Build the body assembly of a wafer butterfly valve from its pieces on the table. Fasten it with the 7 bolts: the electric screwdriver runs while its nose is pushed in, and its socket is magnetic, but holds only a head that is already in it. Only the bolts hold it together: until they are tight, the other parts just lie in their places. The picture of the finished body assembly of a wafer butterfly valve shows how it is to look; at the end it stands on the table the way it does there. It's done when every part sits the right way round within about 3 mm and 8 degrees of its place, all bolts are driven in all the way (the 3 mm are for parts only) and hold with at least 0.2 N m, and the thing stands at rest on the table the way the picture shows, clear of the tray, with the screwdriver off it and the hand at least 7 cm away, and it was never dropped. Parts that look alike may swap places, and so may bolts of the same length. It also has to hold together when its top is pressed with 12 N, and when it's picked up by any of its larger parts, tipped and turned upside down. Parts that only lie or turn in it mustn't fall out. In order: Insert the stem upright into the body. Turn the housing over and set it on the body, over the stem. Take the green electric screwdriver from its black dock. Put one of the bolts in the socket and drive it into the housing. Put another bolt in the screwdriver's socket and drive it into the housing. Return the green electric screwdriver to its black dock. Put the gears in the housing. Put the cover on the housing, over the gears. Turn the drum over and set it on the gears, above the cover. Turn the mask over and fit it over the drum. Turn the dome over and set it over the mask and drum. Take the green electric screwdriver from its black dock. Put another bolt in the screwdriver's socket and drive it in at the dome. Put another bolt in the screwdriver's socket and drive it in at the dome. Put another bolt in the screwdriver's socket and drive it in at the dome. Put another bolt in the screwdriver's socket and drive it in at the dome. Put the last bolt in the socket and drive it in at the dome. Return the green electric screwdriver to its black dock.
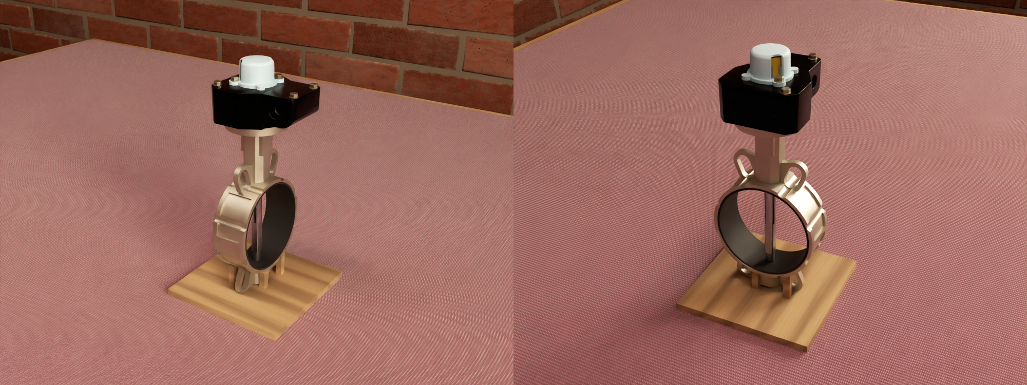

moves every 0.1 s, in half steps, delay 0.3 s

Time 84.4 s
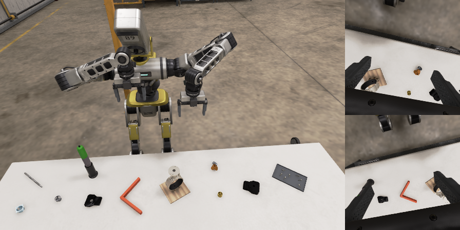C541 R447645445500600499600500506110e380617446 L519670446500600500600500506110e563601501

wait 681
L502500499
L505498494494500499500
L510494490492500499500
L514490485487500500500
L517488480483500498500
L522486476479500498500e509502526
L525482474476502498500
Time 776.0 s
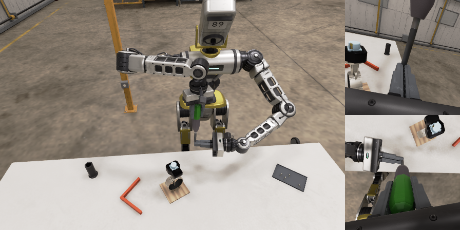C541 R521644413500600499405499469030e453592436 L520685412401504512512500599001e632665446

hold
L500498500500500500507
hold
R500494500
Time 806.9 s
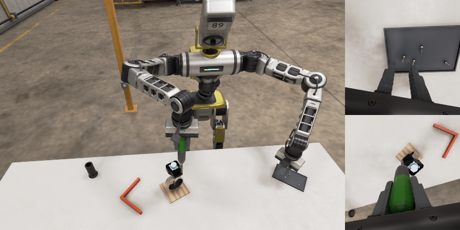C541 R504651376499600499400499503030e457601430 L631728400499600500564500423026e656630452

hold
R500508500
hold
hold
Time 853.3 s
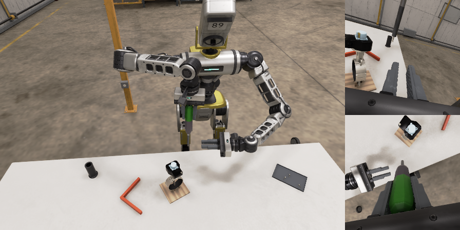C541 R509639402500600499401500516031e448592440 L531687411402514511509485598020e636673455

R441498451498518501500 L551522492556484471500
R451504461498514501500 L551522492556482471500
R464510472500512500500e495504504 L553522491554480472503
R476512481500508500500 L553522491554476472500
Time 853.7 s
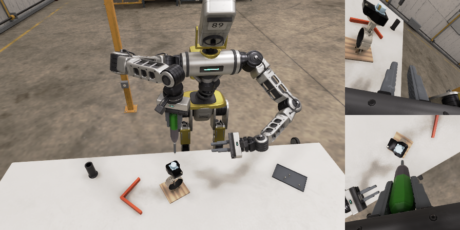C541 R494638390500600499405500532031e444595441 L543691409405529511493447585020e644664454

R490514490 L554520492553474471496
R498516497 L554520492551472472497
R500510500 L554520492551470472500
L554522492550468470500
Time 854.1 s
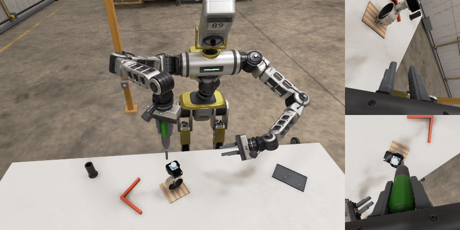C541 R488641386500600499407500537031e444596441 L553695407410542510471424558023e649657454

L554522489547466473500
L554522489545462474500
L554520492544460472500
L552518493544460472505e508464497
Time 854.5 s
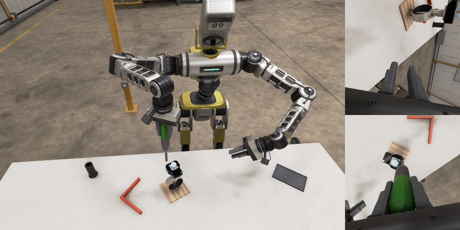C541 R488643386499600499407500537031e443597441 L565700405418557509445418517020e653649454

L554520492541458472500
L556520491540456473497
L556520491538454474500
L554518489535452474500
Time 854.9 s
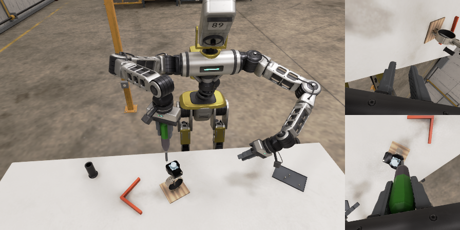C541 R488643386499600499407500537031e443597441 L577704403429570508431433472025e656642454

L556518488533450473500
L557518490533448473500
L556518491530448473500
L554518489527446475505
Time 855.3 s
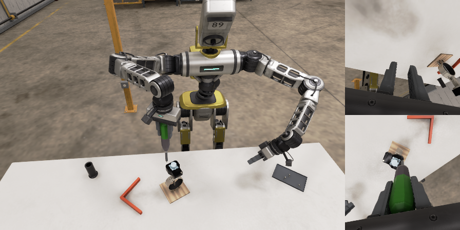C541 R488643386499600499407500537031e443597441 L589709401442581506438460432022e657637454

L556518491524446475500
L557518493524444475500e498478494
L556518491519442476497
L556516491517442475500
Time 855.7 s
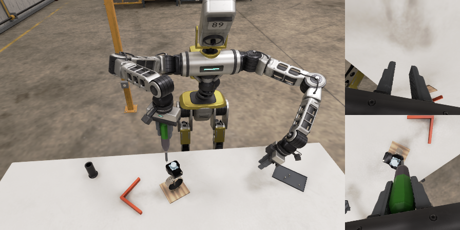C541 R488643386499600499407500537031e443597441 L601713399456590504466488407027e657633454

L556516491515442476500
L556518491513440478500
L556518491511440477500
L554516489508440477500
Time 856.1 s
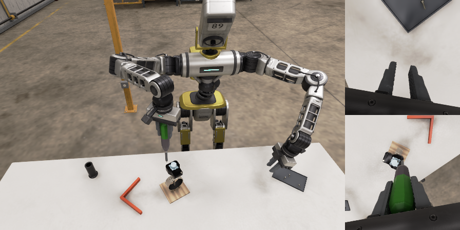C541 R488643386499600499407500537031e443597441 L615717397474597502514506401024e657628452

L553516491505442476504
L550518493503446480500e498508497
Re498498501 L541522495501456484500
L530524497500468487500e494512495
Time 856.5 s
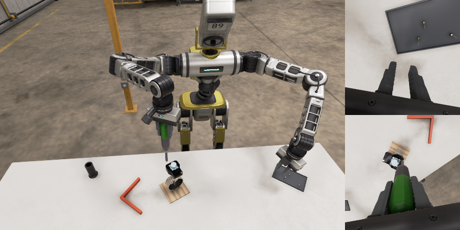C541 R488643386499600499407500537031e443597441 L626721395488599500553507415024e656627451

L516522498500482493500
L507524500
L502514499500498500503
hold
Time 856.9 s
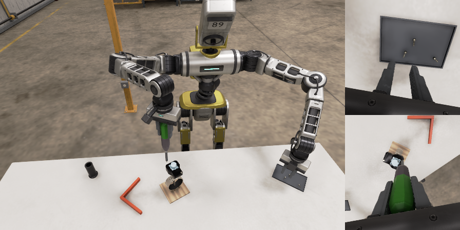C541 R488643386499600499407500537031e443597441 L634726394499600500576501435028e654629450

L500500500500500500495
L500500500
hold
hold
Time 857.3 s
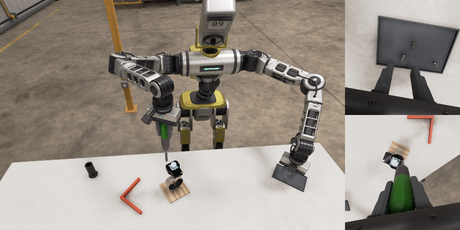C541 R488643386499600499407500537031e443597441 L634728394499600500577500436029e654631449

hold
hold
hold
hold
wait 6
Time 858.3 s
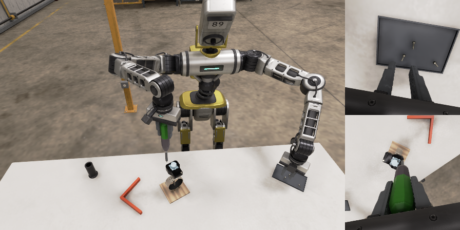C541 R488643386499600499407500537031e443597441 L634728394499600500577500436026e654631449

hold
hold
hold
hold
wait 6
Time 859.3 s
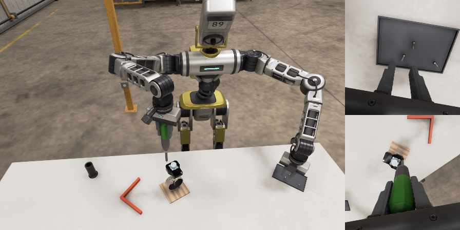C541 R488643386499600499407500537031e443597441 L634728394499600500577500436026e654631449

hold
hold
hold
hold
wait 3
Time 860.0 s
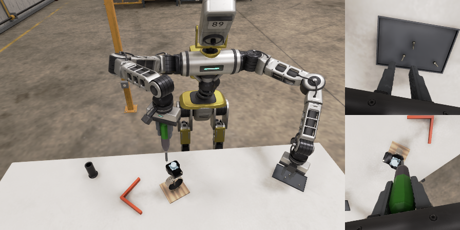C541 R488643386499600499407500537031e443597441 L634728394499600500577500436026e654631449

hold
hold
hold
hold
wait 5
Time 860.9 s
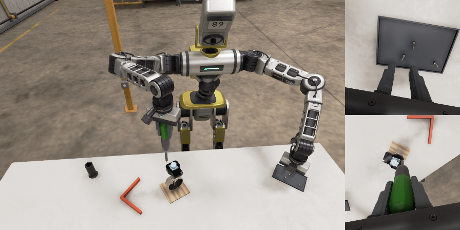C541 R488643386499600499407500537031e443597441 L634728394499600500577500436026e654631449

hold
hold
hold
hold
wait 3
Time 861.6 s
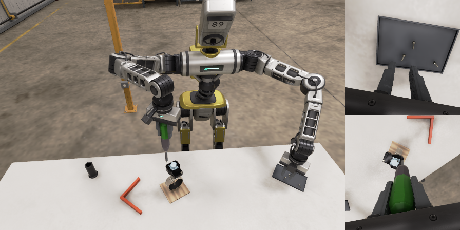C541 R488643386499600499407500537031e443597441 L634728394499600500577500436026e654631449

hold
hold
hold
hold
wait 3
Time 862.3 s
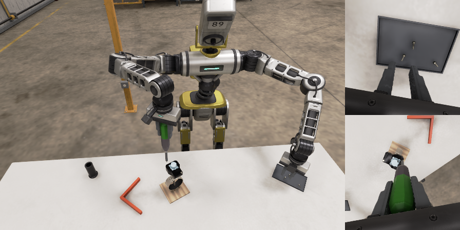C541 R488643386499600499407500537031e443597441 L634728394499600500577500436026e654631449

hold
hold
hold
hold
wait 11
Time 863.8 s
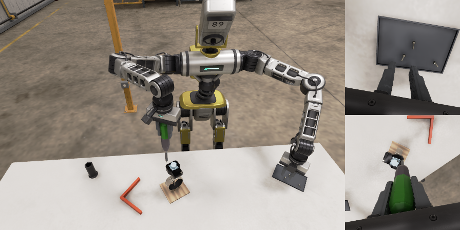C541 R488643386499600499407500537031e443597441 L634728394499600500577500436026e654631449

hold
hold
hold
hold
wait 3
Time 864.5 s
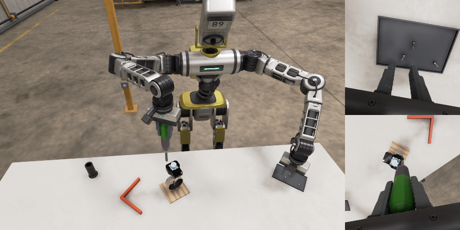C541 R488643386499600499407500537031e443597441 L634728394499600500577500436026e654631449

hold
R500502500
R500508500
R498512501
R498512501
R500510500
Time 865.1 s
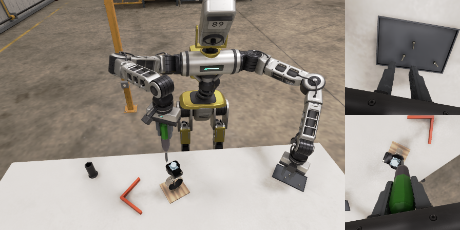C541 R488644385499600499407500537031e443597441 L634728394499600500577500436026e654631449

R500508500
R500506500
R500504500
R500504500
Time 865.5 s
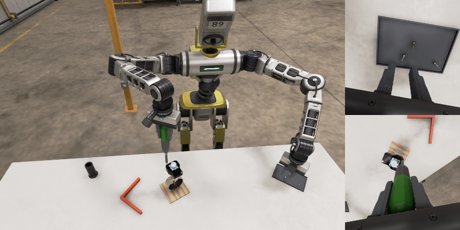C541 R488647386499600499407500537031e442598441 L634728394499600500577500436026e654631449

R501504502
R501502502
R500504500
R500502500
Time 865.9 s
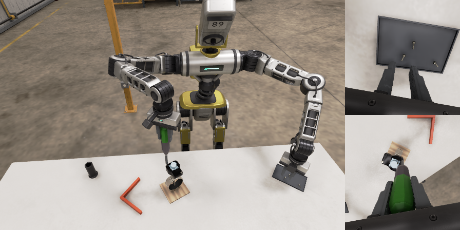C541 R488648386499600499407500537031e442599440 L634728394499600500577500436026e654631449

hold
hold
hold
hold
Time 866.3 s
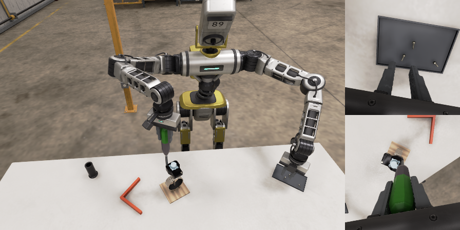C541 R488649386499600499407500537031e442599440 L634728394499600500577500436026e654631449

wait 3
R500500500
R500502500
R501504502
R501506502
R500506500
R500508500
R500508500
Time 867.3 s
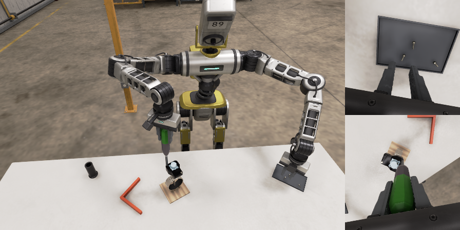C541 R488650386499600499407500537031e442599440 L634728394499600500577500436026e654631449

R500508500
hold
hold
hold
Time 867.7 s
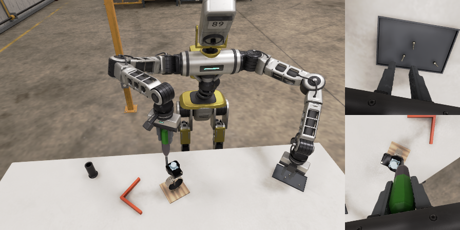C541 R488650386499600499407499537031e442599440 L634728394499600500577500436026e654631449

hold
hold
R500508500
hold
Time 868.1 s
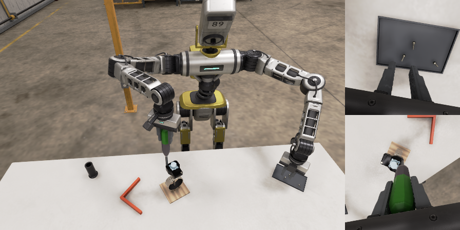C541 R488651386499600499407499537031e442600440 L634728394499600500577500436026e654631449

hold
hold
hold
hold
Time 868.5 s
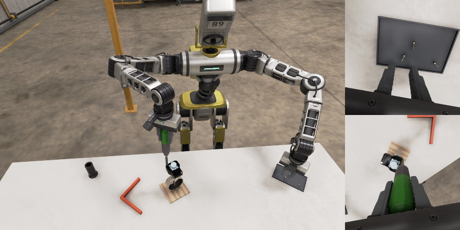C541 R488651386499600499407499537031e442600440 L634728394499600500577500436026e654631449

hold
hold
R500508500
hold
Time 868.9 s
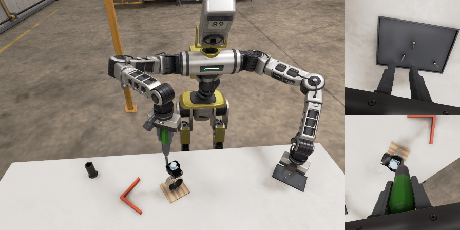C541 R488651386499600499407500537031e442600440 L634728394499600500577500436026e654631449

hold
hold
hold
hold
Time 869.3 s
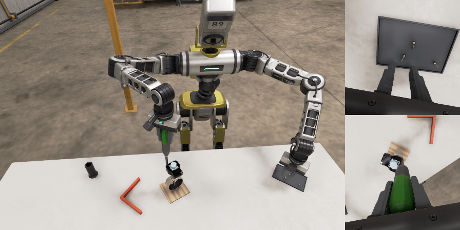C541 R489651386499600499407499537031e442600440 L634728394499600500577500436026e654631449

R500508500
hold
hold
hold
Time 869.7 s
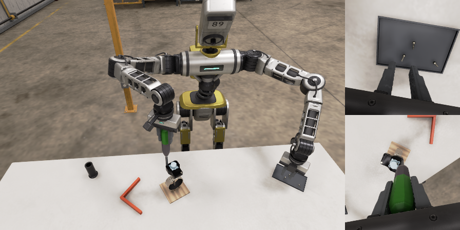C541 R488651386499600499407499537031e442600440 L634728394499600500577500436026e654631449

hold
hold
hold
R499508498
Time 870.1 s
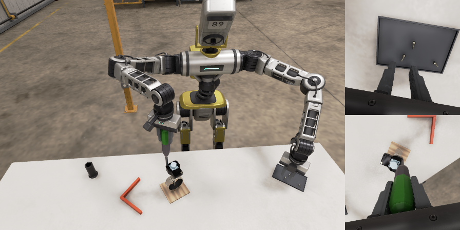C541 R489651386499600499407499537031e442600440 L634728394499600500577500436026e654631449

hold
hold
hold
hold
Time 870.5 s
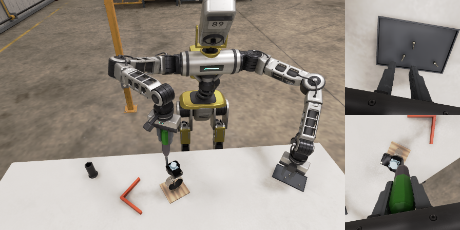C541 R488651386499600499407499537031e442600440 L634728394499600500577500436026e654631449

hold
R500508500
hold
hold
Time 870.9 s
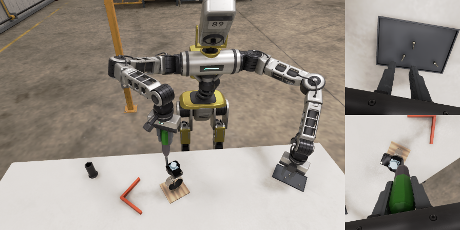C541 R488652386499600499407500537031e442600440 L634728394499600500577500436026e654631449

hold
hold
R500508500
hold
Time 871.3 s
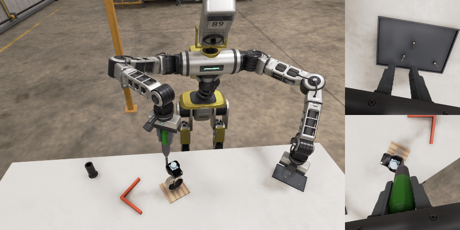C541 R489652386499600499407499537031e442600440 L634728394499600500577500436026e654631449

hold
hold
hold
hold
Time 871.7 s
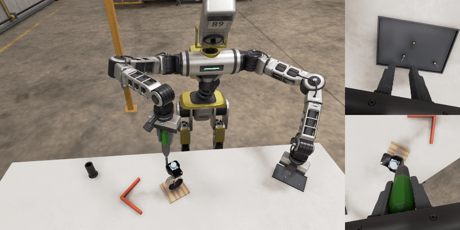C541 R489652386499600499407499537031e442600440 L634728394499600500577500436026e654631449

hold
R500508500
hold
hold
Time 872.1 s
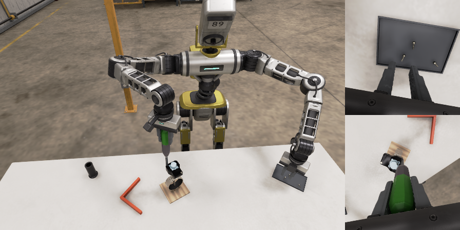C541 R489652386499600499407499537031e442600440 L634728394499600500577500436026e654631449

hold
hold
R499508498
hold
hold
R500510500
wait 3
